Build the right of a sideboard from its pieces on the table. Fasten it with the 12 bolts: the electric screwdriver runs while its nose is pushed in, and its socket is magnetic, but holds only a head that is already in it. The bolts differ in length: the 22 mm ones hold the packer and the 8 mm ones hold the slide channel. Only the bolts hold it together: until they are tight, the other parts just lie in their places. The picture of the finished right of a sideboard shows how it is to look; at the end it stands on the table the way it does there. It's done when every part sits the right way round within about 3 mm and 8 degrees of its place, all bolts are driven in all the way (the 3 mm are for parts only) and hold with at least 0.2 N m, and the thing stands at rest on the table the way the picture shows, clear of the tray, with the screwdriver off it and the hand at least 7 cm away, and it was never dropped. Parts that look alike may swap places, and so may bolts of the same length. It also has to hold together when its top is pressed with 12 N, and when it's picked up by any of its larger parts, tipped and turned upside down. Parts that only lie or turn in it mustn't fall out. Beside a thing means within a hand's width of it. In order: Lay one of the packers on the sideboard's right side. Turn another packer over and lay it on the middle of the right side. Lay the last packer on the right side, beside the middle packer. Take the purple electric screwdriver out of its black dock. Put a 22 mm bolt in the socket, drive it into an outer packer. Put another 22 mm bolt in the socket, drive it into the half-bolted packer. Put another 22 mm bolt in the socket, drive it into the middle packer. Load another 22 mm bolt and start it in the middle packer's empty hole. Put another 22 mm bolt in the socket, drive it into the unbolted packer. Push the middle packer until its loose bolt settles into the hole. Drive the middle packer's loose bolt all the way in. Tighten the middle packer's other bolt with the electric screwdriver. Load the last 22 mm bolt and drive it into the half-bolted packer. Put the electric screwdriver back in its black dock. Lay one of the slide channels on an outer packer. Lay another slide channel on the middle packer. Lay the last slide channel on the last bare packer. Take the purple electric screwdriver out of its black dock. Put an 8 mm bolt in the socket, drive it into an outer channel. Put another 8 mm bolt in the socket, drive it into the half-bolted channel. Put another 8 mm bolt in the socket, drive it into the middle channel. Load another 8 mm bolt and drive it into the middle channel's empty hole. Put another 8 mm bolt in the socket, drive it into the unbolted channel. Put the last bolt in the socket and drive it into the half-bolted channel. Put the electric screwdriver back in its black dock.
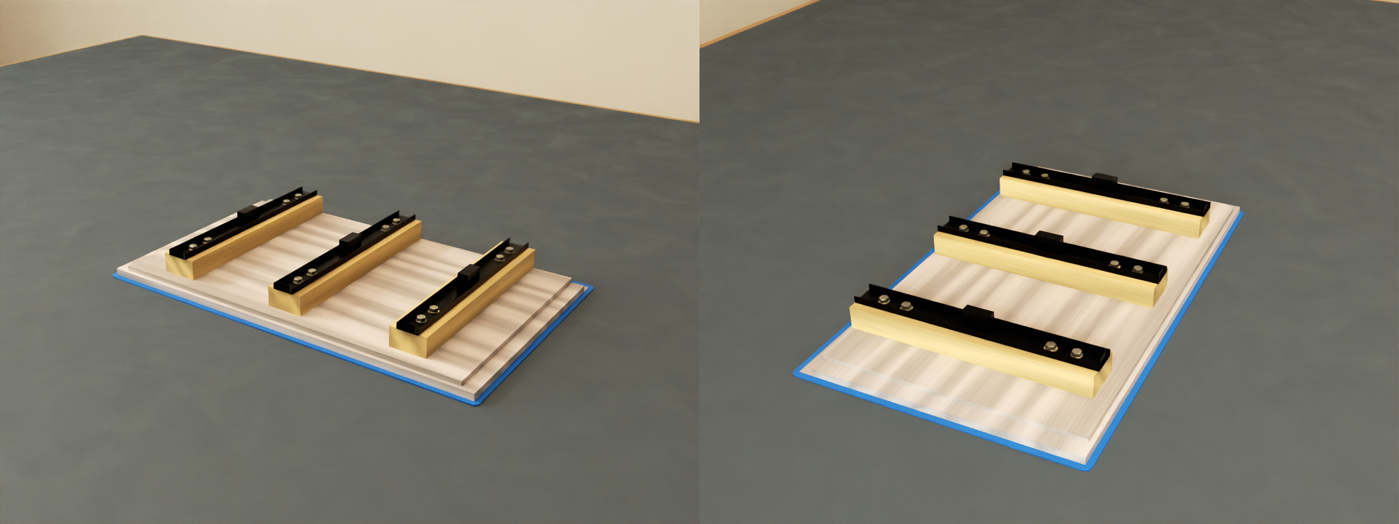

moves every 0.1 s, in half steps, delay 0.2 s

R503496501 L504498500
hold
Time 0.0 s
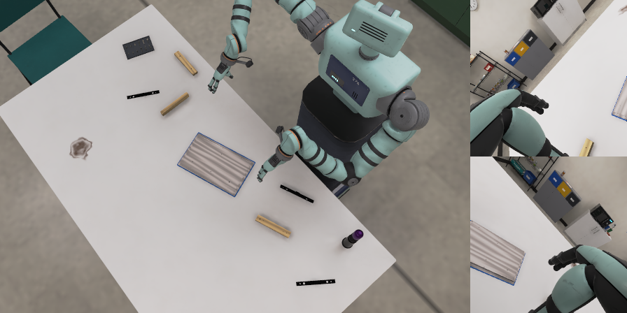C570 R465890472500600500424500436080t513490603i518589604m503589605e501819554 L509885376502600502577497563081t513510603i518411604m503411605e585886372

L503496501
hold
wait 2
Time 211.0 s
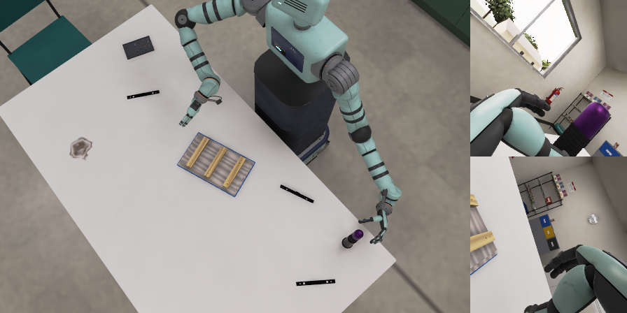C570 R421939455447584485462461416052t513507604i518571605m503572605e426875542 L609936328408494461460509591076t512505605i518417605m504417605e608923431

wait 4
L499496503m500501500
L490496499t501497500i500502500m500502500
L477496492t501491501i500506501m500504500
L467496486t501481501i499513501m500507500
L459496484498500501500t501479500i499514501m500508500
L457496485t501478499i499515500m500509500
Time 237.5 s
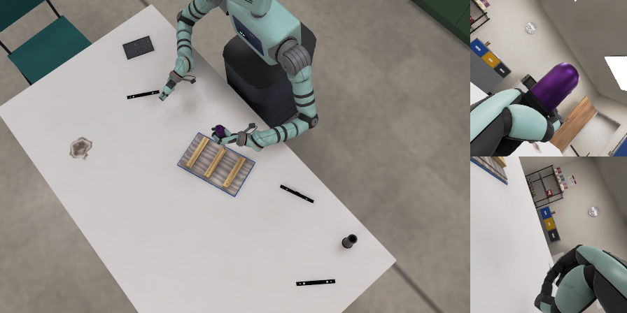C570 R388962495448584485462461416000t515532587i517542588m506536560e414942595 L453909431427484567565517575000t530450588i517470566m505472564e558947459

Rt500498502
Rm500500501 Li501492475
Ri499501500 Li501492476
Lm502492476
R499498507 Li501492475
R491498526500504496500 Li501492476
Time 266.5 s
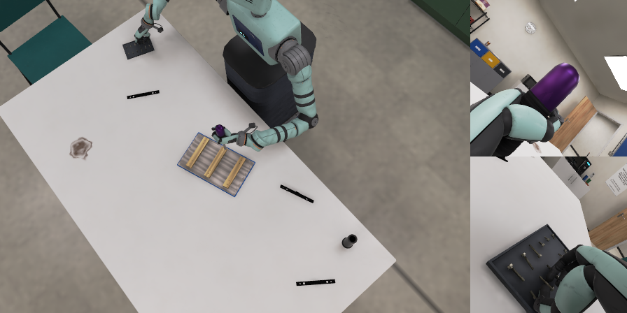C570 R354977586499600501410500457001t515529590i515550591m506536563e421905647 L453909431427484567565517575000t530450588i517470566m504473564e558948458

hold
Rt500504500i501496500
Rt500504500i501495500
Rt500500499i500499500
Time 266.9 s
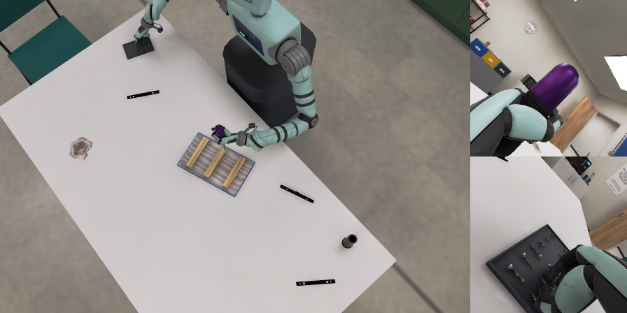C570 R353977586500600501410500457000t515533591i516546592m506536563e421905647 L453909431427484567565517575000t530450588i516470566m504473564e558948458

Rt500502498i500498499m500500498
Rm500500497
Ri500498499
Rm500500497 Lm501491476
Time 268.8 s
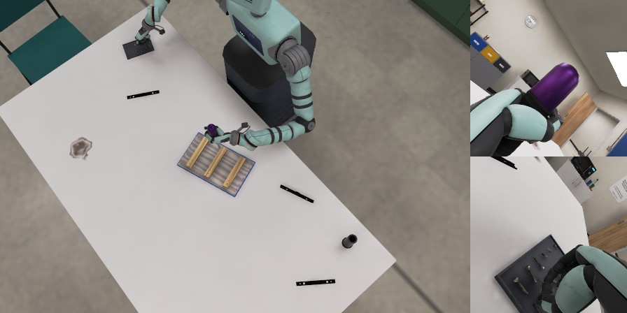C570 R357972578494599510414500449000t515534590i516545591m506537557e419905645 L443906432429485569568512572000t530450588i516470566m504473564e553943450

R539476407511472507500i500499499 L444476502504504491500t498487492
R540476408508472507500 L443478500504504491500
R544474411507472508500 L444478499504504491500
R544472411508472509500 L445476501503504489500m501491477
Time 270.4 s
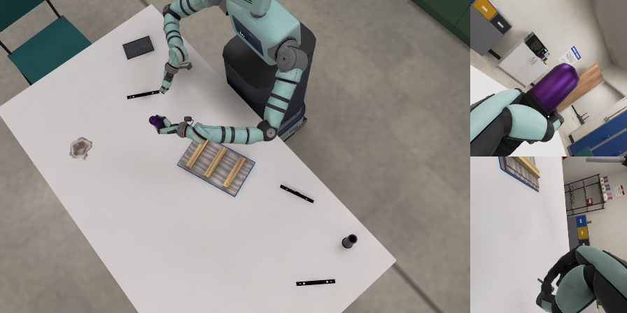C570 R390951500450587505481495402000t515534590i516545591m506536558e400928593 L394893438440492580580484558000t531450588i516470566m504473563e511917432

R539468414502472515500 L454480537505508488500
R540470416501472513500 L455480539506508485500t497487492
R539472418502472512500 L458482540506506485500
R537472419502472512500 L463484537505506488500
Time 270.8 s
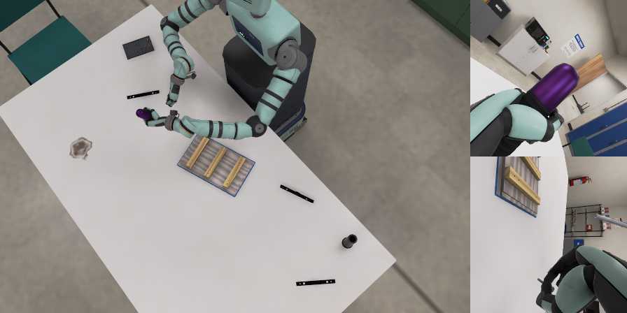C570 R399944477440579494505496400000t515534590i516545591m506536558e399925570 L382889447445493583581472551000t530450588i516470566m504473563e497908435

R537472419501472513500 L470488533504506491500
R532476434500476512500 L475488528502504492500
R525482451499484507500 L479488523501502493500
R515488473499490503500 L488490516500502496500
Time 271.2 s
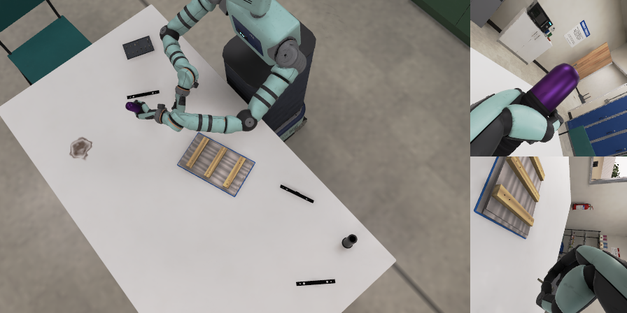C570 R407938459434573483525500403000t515534590i516545591m506536558e401919555 L374888454449494586581464546000t530450588i516470566m504474563e488903439

hold
L502494503
L502494503
Lt499487492m501491478
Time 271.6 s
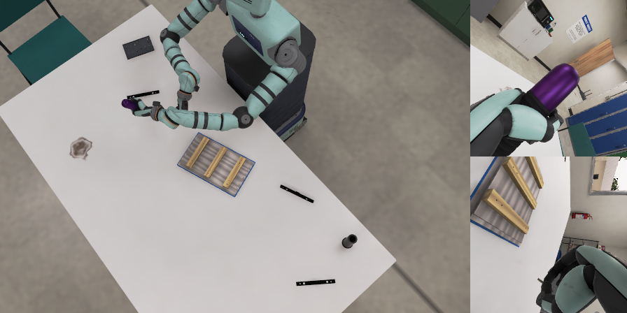C570 R408937455434572480529501404000t515534590i516545591m506536558e401918552 L372887456450494586581463545000t530450588i516470566m504474563e486902441

hold
hold
hold
hold
hold
Lt498487492
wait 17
Li502491476
hold
hold
Lm501491479
hold
hold
hold
hold
Li501491476
hold
hold
hold
hold
hold
Lt497487492
hold
hold
hold
hold
Lt498487492
hold
hold
hold
hold
hold
hold
Lt499487492
hold
hold
hold
hold
hold
hold
hold
hold
hold
Lt498487492
hold
hold
hold
hold
hold
hold
Lm500490480
hold
hold
hold
hold
hold
hold
hold
Lm501491479
Lt497487492
hold
hold
hold
hold
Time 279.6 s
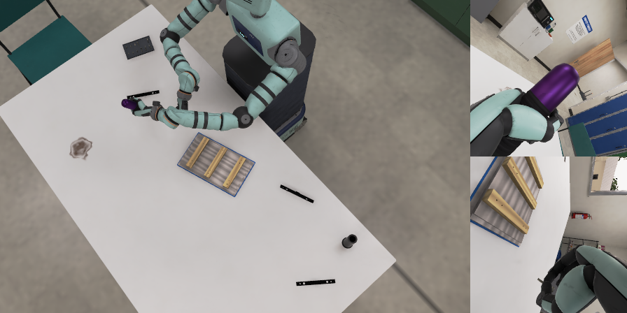C570 R408937455434572480529500404000t515534590i516545591m506536558e401918552 L372887456449494586581463545000t530450588i516470566m505473563e486901441

hold
Lt498487492
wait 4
Lt499487492
L504502502496494498500
L505510502492488498500
L510520501487480498500
L514530501484472495500
L515534503481470495500
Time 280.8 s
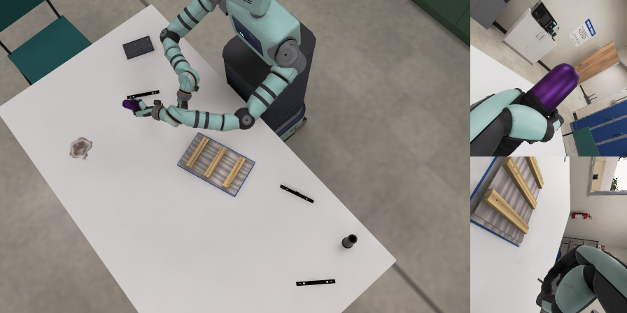C570 R408937455434572480529500404000t515534590i516545591m506536558e401918552 L373891455442499581576464554000t530450588i516470566m505473563e490902438

L515534506480470497500
L515528506483474498500
L512524505489482497500i501491476
L511518503495490498500
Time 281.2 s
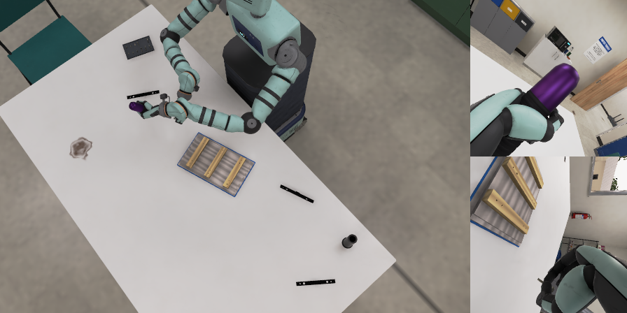C570 R408937455434572480529500404000t515534590i516545591m506536558e401918552 L375898455427509568563470572000t530450588i516470566m505474563e494904436

L509510504
R503494501 L506502503m501490480
L504498502499500498500
hold
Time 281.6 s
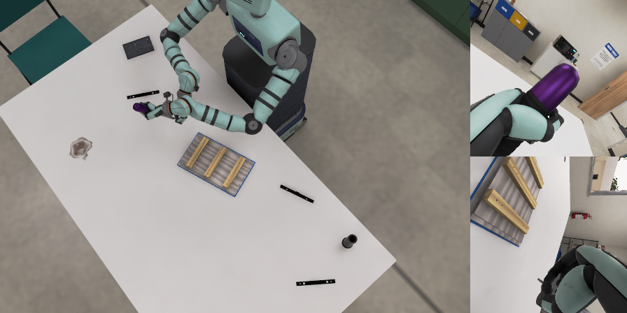C570 R408937455434572480529500404000t515534590i516545591m506536558e401918552 L377902455423511562558473577000t530450588i516470566m505474563e496911438

hold
hold
Lt498487492
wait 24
Lm500490480
hold
hold
L504494502
hold
L504494502
Lt498487492
hold
hold
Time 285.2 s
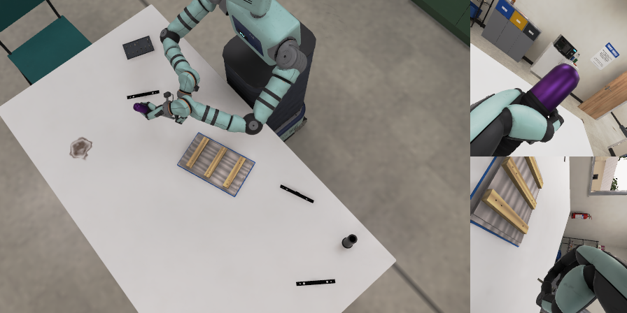C570 R408937455434572480529500404000t515534590i516545591m506536558e401918552 L377902455423512562558473577000t530450588i516471566m505474563e496911437

Lm501490480
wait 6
Li502491476
hold
hold
hold
hold
Li501491476
hold
hold
hold
hold
hold
L502496503
L503500505
L503500505
L505498504
hold
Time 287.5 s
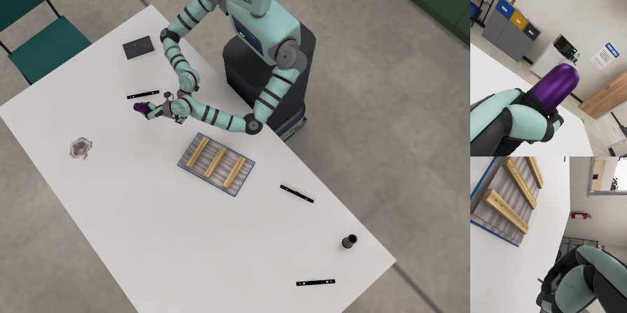C570 R408937455434572480529500404000t515534590i516545591m506536558e401918552 L377903455423512562558472577000t530450588i516471566m505474563e496912438

hold
L503496501
L501494502
L498490501
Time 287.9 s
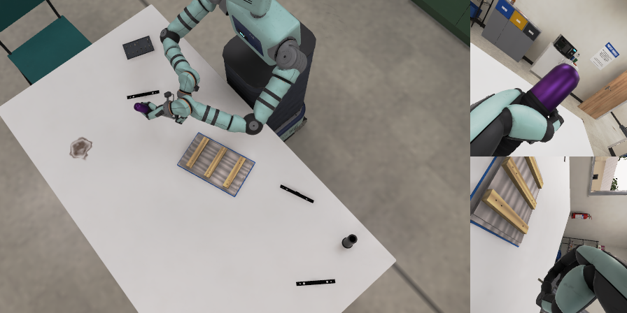C570 R408937455434572480529500404000t515534590i516545591m506536558e401918552 L378903455423512562558473577000t530450588i516471566m505474563e496912438

L497486502
L494482501
L493478499
L492476498
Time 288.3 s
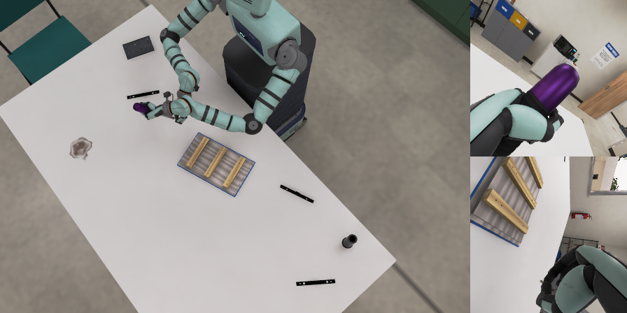C570 R408937455434572480529500404000t515534590i516545591m506536558e401918552 L377902455423512562558473577000t530450588i516471566m505474563e495910438

L492476498
R502498503i500499500 L495480498
L497484502
L499488503
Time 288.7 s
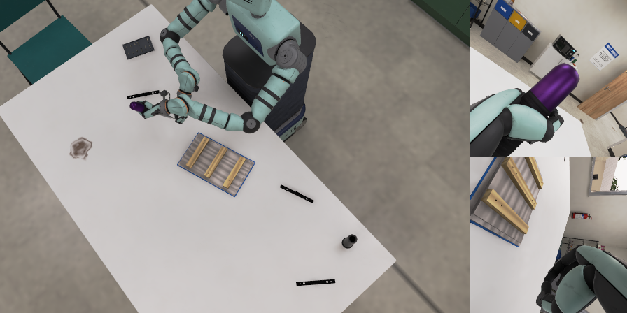C570 R408937455434572480529500404000t515534590i516544591m506536558e401918552 L374898454423512563558472577000t530450588i516471566m505474563e492907438

hold
hold
hold
hold
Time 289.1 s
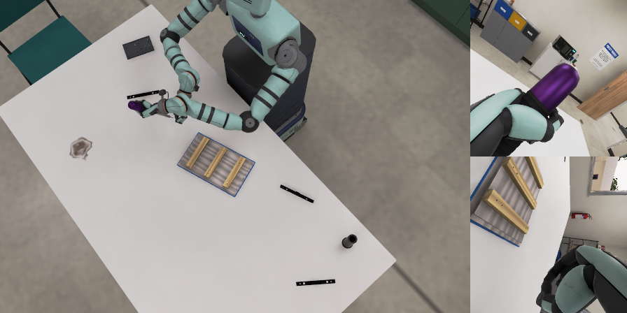C570 R408937455434572480529500404000t515534590i516544591m506536558e401918552 L374896454423512562558473577000t530450588i516471566m505474563e492906438

hold
hold
hold
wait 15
Li501491476
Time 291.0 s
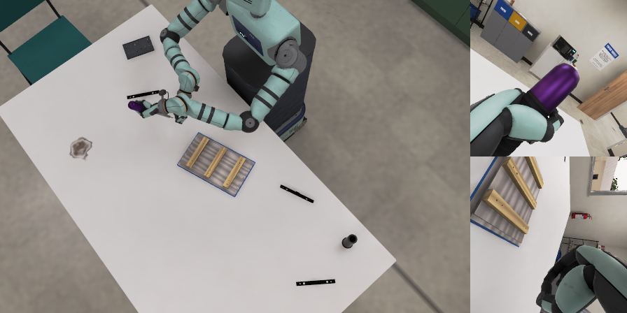C570 R408937455434572480529500404000t515534590i516544591m506536558e401918552 L374896454423512562558473577000t530450588i516471566m505474563e492906438

hold
hold
hold
hold
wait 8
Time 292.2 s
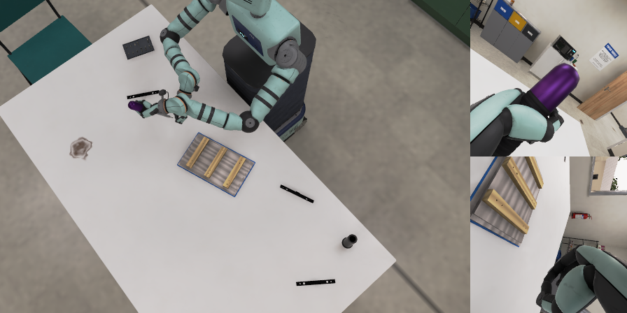C570 R408937455434572480529500404000t515534590i516544591m506536558e401918552 L374896454423512562558473577000t530450588i516471566m505474563e492906438

hold
hold
hold
hold
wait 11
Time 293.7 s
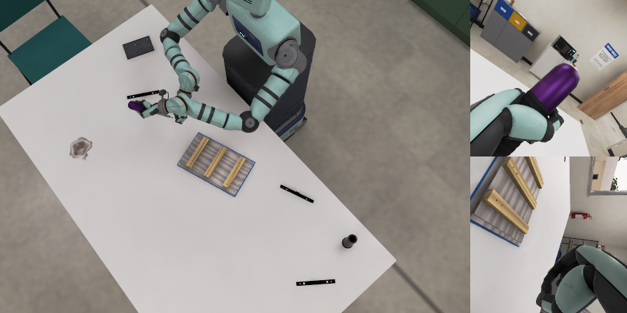C570 R408937455434572480529500404000t515534590i516544591m506536558e401918552 L374896454423512562558473577000t530450588i516471566m505474563e492906438

R505494502 L501494502
R514488504t500499500i500501500m499500502 L497486499
R523482508500502500500t500497500i500503500 L498482492498504501500
R531478515500506496500t500494500i499506500m500500503 L510492469499514510500
R536476519499508494500t500498501i499503501m500500502e506502490 L524504445501524518500
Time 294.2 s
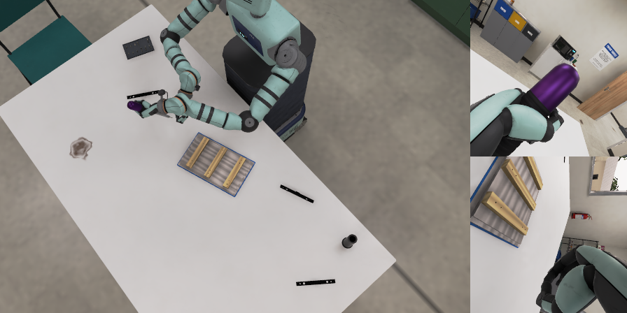C570 R411935456434572481528500404000t515533590i516545591m505536560e402918551 L373895453424512563559473576000t530450588i516471566m505474563e491905438

R534486520499514489500t500496501i499504501m500500502 L532508434500524521500
R528498521497520483500i500502500 L533506436500518521500
R524504523497522479500t500498500 L532506447499518519500
R524506530495528475500 L540514457499524519500
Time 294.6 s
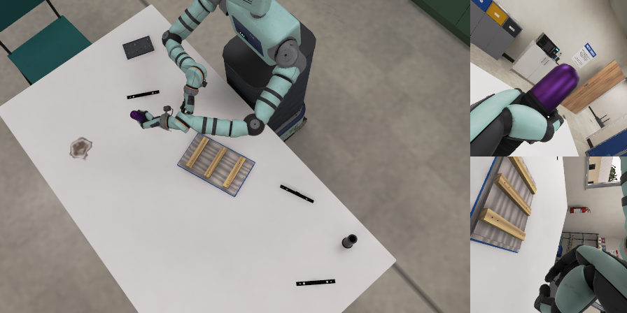C570 R418933460439578486518497402002t515529591i515550592m505536562e405921550 L378896440434500575574482565000t530450588i516471566m505474563e498903432

R528508537494536469500 L555522460499528523500
R527508535497536470500 L574526468500528525500t498487492
R523506528498528476500 L585530480500528525500
R517504518498518485500 L590532488501526522500
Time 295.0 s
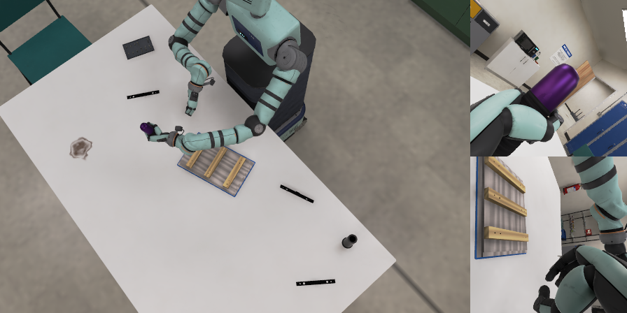C570 R424936467456590496493492401002t515528591i515551591m505536562e412930550 L390901431450490586587496550000t530449588i516471566m505474563e500918438

L595534492501526522500t498489493e517542522
L590534497500526521500e505540529
L581538500498524517500i502491476e497528527
L559540503498520513500t498487492e489516522
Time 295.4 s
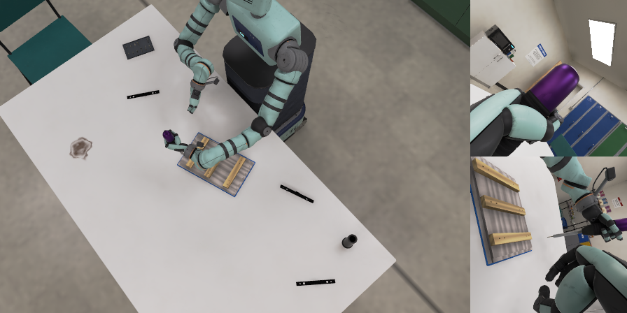C570 R426937469462592499484492402002t515528591i515551591m505536562e415933550 L411909428468482593593512534000t530449588i516471566m505474563e506928443

L534542508499514507500
L517538509499508503500t498489494m500490481e483498510
L506526506i501491476
R500496504 L501514506
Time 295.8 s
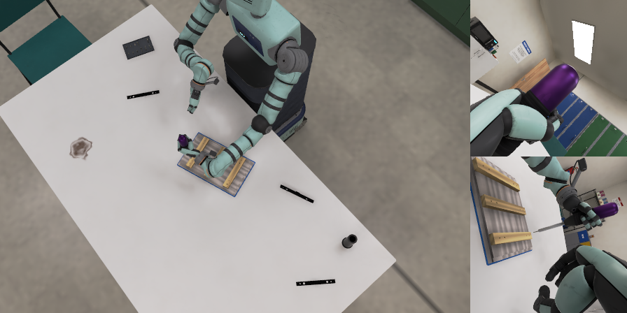C570 R426937469462592499484492402002t515528591i515551591m505536562e415933550 L420917428478479595595518526000t530449588i517471566m505474563e506932446

hold
hold
hold
hold
hold
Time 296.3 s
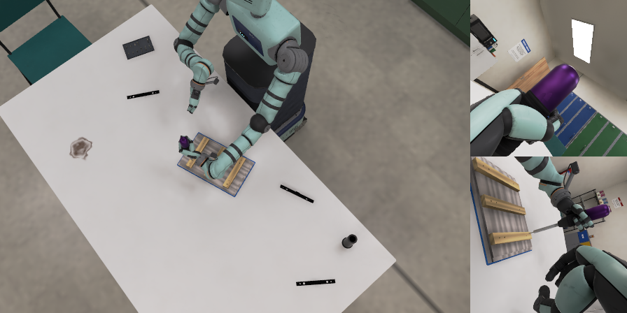C570 R426937469462592499484492402002t515528591i515551591m505536562e415932550 L420921428479480596595518525000t530450588i516471566m504474563e504932447

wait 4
Lt498488493
L500494504498500501500
hold
hold
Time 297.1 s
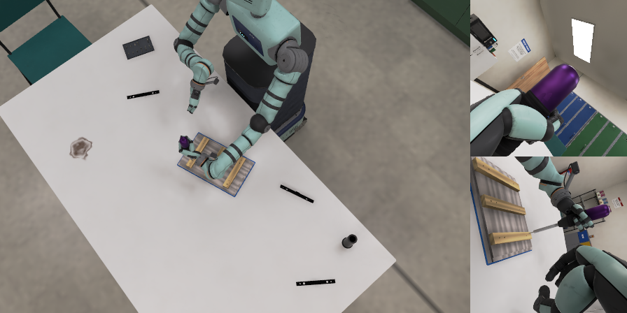C570 R426937469462592499484492402002t515528591i515551591m505536562e415932550 L420921428479480596595519525000t530450588i516471566m504474563e504932447

L503496505497500499500
hold
L502494503m501490482
Lt498488492
hold
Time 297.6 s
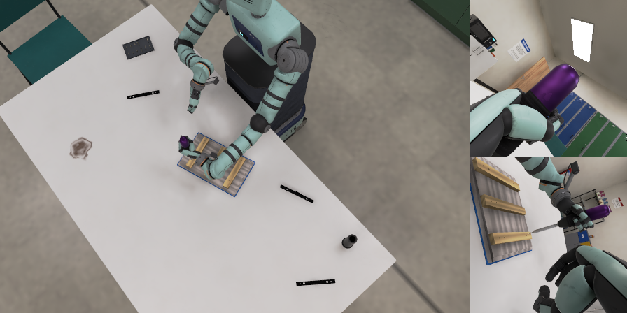C570 R426937469462592499484492402002t515528591i515551591m505536562e415932550 L420921428479480596595519525000t530450588i516471566m504474563e504932447

hold
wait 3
Lt499489493
L500496504i501491476
L498498505
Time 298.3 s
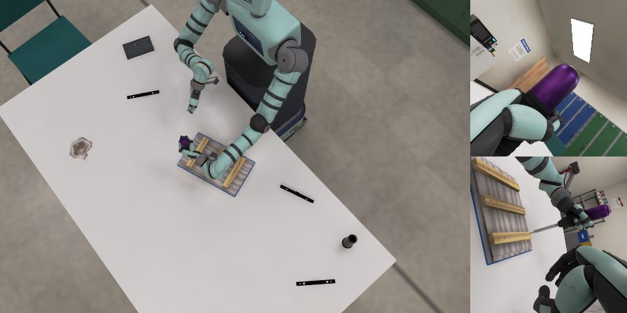C570 R426937469462592499484492402002t515528591i515551591m505536562e415932550 L420921428479480596595519525000t530449588i516471566m505474563e504932447

L498500508
L498502508
L498502505
L501500506t498489494
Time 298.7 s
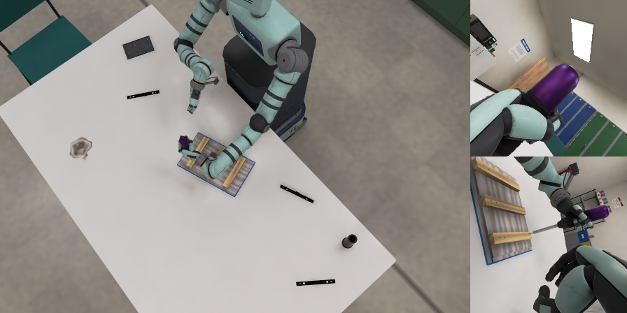C570 R426937469462592499484492402002t515528591i515551591m505536562e415932550 L420922429479480596595519525000t531449587i516471566m505474563e504932447

L502502508
L501502506
L502500503
hold
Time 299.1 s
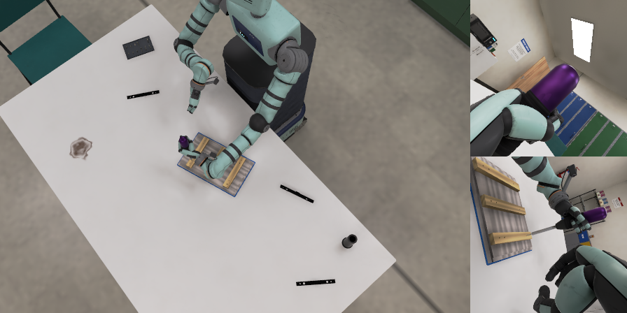C570 R426937469462592499484492402002t515528591i515551591m505536562e415932550 L420923430479480596595519525000t531449588i516471566m505474563e503932448

L502496503
L502498503m500489482
L502502503
L500502504
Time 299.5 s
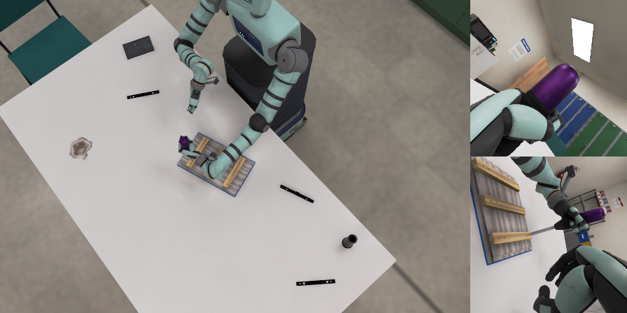C570 R426937469462592499484492402002t515528591i515551591m505536562e415932550 L420924429479480596595519525000t531450588i516471566m505474563e503932448

L500504504
L501502502
hold
hold
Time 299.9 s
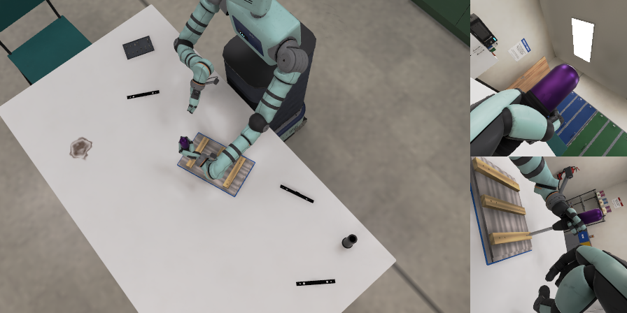C570 R426937469462592499484492402002t515528591i515551591m505536562e415932550 L420926429479480596595519525000t531450588i516471566m505474563e503931448

hold
hold
Lm500489483
hold
hold
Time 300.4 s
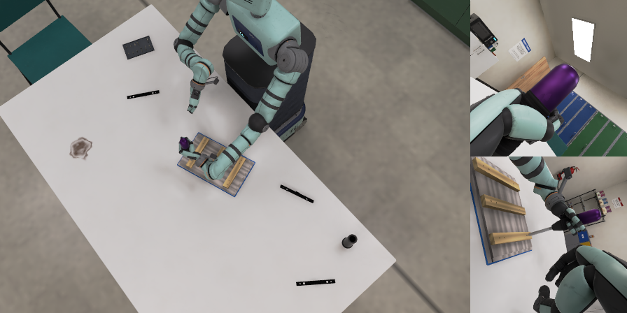C570 R426937469462592499484492402002t515528591i515551591m505536562e415932550 L420926429479480596595519525000t531450588i516471566m504474563e503931448

hold
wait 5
Lm501490482
Lt497488493
hold
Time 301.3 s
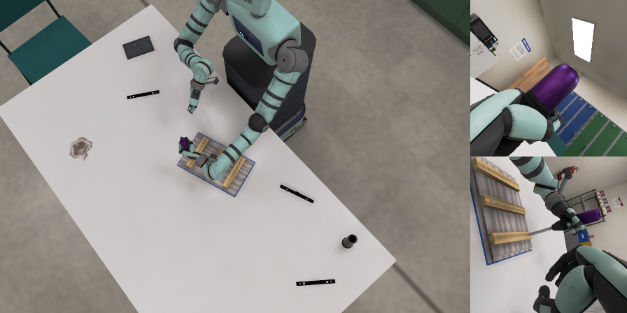C570 R426937469462592499484492402002t515528591i515551591m505536562e415932550 L420926429479480596595518525000t530450588i516471566m504473563e503931448

hold
hold
hold
hold
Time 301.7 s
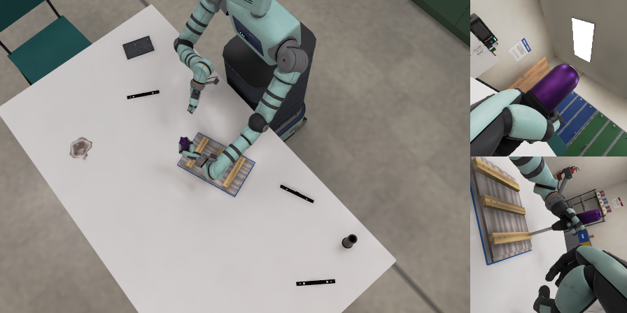C570 R426937469462592499484492402002t515528591i515551591m505536562e415932550 L420926429479480596595518525000t530449588i516471566m505473563e503931448

Lt498488492
hold
Lm500490482
hold
hold
Lt499489493
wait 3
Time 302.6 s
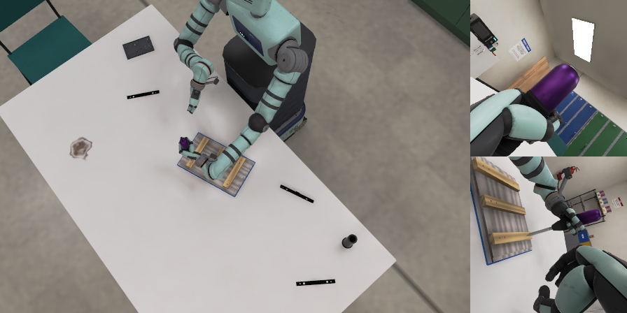C570 R426937469462592499484492402002t515528591i515551591m505536562e415932550 L420926429479480596595518525000t530449588i516471566m504474563e503931448

Lt498489494
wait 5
L502496503
L502500503
L502502503
L502502503498500501500
